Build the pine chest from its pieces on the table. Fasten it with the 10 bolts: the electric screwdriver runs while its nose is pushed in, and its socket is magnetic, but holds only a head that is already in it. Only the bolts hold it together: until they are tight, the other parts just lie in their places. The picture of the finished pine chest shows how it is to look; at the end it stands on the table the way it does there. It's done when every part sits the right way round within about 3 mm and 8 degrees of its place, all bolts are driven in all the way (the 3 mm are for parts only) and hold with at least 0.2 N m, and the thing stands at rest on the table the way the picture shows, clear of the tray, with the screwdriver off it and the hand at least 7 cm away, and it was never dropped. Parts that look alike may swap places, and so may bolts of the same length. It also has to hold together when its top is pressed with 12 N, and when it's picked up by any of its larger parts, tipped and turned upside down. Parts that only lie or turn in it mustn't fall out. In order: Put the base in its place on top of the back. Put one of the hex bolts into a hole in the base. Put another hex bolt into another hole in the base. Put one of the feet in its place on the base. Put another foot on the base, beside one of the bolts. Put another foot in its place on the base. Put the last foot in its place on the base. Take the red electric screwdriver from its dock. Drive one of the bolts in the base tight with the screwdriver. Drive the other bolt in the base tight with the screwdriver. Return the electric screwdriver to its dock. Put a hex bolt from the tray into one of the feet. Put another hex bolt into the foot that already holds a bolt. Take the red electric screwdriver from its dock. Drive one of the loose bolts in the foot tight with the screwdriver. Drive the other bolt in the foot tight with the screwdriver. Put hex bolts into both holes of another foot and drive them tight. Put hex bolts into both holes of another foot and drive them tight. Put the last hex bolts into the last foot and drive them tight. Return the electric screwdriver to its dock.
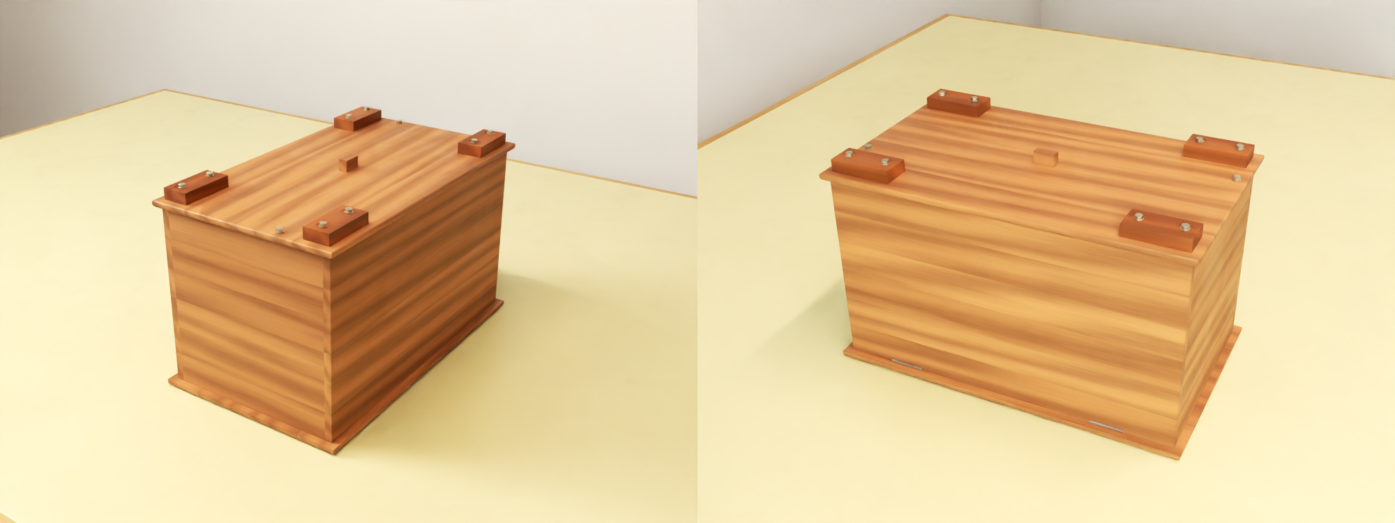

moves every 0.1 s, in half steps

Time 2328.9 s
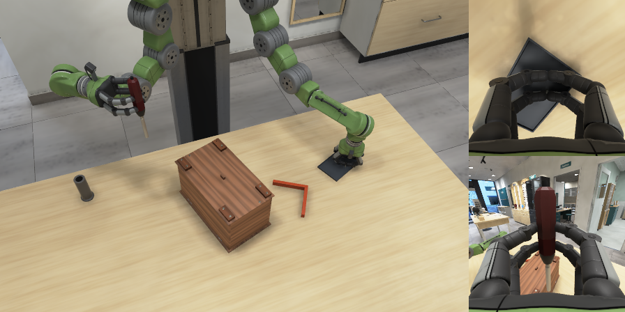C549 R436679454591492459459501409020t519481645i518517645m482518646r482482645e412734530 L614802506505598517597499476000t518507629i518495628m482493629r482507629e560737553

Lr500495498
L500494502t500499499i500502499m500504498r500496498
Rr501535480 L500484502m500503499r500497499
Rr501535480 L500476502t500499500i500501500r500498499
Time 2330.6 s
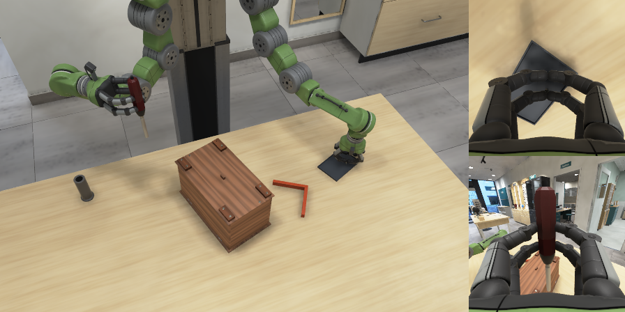C549 R436679454591492459459501409020t519481645i518517645m482518646r482482645e412734530 L614798507504598517597500476000t518508630i518494629m482493630r482507630e559737554

Ri501466482m501466482r501535481 Lm500502499r500498499
hold
Rm501466481r501535480
Rm501466481r501535480
hold
Ri501466482m501466482r501535481
Ri501466482m501466482r501535481
Rm501466481r501535480
Rm501466481r501535480
Rr501535480
Ri501466482m501466482r501535481
Ri501466482m501466482r501535481
Rm501466481r501535480
Rm501466481r501535480
Rr501535480
Ri501466482m501466482r501535481
Ri501466482m501466482r501535481
Rm501466481r501535480
Rm501466481r501535480
Rm501466481r501535480
Ri501466482m501466482r501535481
Ri501466482m501466482r501535481
Rm501466481r501535480
Rm501466481r501535480
Rm501466481r501535480
Ri501466482m501466482r501535481
Ri501466482m501466482r501535481
Rm501466481r501535480
Rm501466481r501535480
Rm501466481r501535480
Ri501466482m501466482r501535481
Ri501466482m501466482r501535481
Rm501466481r501535480
Rm501466481r501535480
Rm501466481r501535480
Ri501466482m501466482r501535481
Ri501466482m501466482r501535481
Rm501466481r501535480
Rm501466481r501535480
Rm501466481r501535480
Ri501466482m501466482r501535481
Ri501466482m501466482r501535481
Rm501466481r501535480
Rm501466481r501535480
Rm501466481r501535480
Ri501466482m501466482r501535481
Ri501466482m501466482r501535481
Rm501466481r501535480
Rm501466481r501535480
Rm501466481r501535480
Ri501466482m501466482r501535481
Ri501466482m501466482r501535481
Rm501466481r501535480
Rm501466481r501535480
Rm501466481r501535480
Ri501466482m501466482r501535481
Ri501466482m501466482r501535481
Rm501466481r501535480
Rm501466481r501535480
Rm501466481r501535480
Ri501466482m501466482r501535481
Ri501466482m501466482r501535481
Rm501466481r501535480
Rm501466481r501535480
Ri501466481m501466481r501535480
Ri501466482m501466482r501535481
Ri501466482m501466482r501535481
Rm501466481r501535480
Ri501466481m501466481r501535480
Ri501466481m501466481r501535480
Ri501466482m501466482r501535481
Ri501466482m501466482r501535481
Rm501466481r501535480
Ri501466481m501466481r501535480
Ri501466481m501466481r501535480
Ri501466482m501466482r501535481
Ri501466482m501466482r501535481
Rm501466481r501535480
Ri501466481m501466481r501535480
Ri501466481m501466481r501535480
Ri501466482m501466482r501535481
Ri501466482m501466482r501535481
Rm501466481r501535480
Ri501466481m501466481r501535480
Ri501466481m501466481r501535480
Ri501466482m501466482r501535481
Ri501466482m501466482r501535481
Rm501466481r501535480
Ri501466481m501466481r501535480
Ri501466481m501466481r501535480
Ri501466482m501466482r501535481
Ri501466482m501466482r501535481
Rm501466481r501535480
Ri501466481m501466481r501535480
Ri501466481m501466481r501535480
Ri501466482m501466482r501535481
Ri501466482m501466482r501535481
Ri501466481m501466481r501535480
Ri501466481m501466481r501535480
Ri501466482m501466482r501535481
Ri501466482m501466482r501535481
Ri501466481m501466481r501535480
Ri501466481m501466481r501535480
Ri501466482m501466482r501535481
Ri501466482m501466482r501535481
Ri501466481m501466481r501535480
Ri501466481m501466481r501535480
Ri501466482m501466482r501535481
Ri501466482m501466482r501535481
Ri501466481m501466481r501535480
Ri501466481m501466481r501535480
Ri501466482m501466482r501535481
Ri501466482m501466482r501535481
Ri501466481m501466481r501535480
Ri501466481m501466481r501535480
Ri501466482m501466482r501535481
Ri501466482m501466482r501535481
Ri501466481m501466481r501535480
Ri501466481m501466481r501535480
Ri501466482m501466482r501535481
Ri501466482m501466482r501535481
Ri501466481m501466481r501535480
Ri501466481m501466481r501535480
Ri501466482m501466482r501535481
Ri501466482m501466482r501535481
Ri501466481m501466481r501535480
Ri501466481m501466481r501535480
Ri501466482m501466482r501535481
Ri501466482m501466482r501535481
Ri501466481m501466481r501535480
Ri501466481m501466481r501535480
Ri501466482m501466482r501535481
Ri501466482m501466482r501535481
Ri501466481m501466481r501535480
Ri501466481m501466481r501535480
Ri501466482m501466482r501535481
Ri501466482m501466482r501535481
Ri501466481m501466481r501535480
Ri501466481m501466481r501535480
Ri501466482m501466482r501535481
Ri501466482m501466482r501535481
Ri501466481m501466481r501535480
Ri501466481m501466481r501535480
Ri501466482m501466482r501535481 B498501500
Ri501466482m501466482r501535481 B488506500
Ri501466481m501466481r501535480 B474514500
